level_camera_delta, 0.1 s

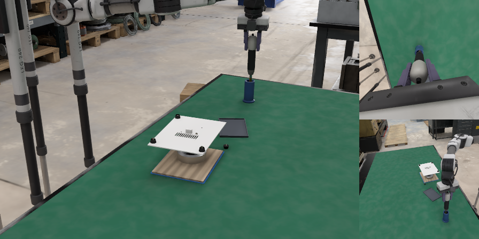R 272 450 1703, 3 100 7, 95 0 -30, 34. Base. Camera 670, 0 40 92, 100 1 0

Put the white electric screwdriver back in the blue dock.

R499526501500500500466 B500500500
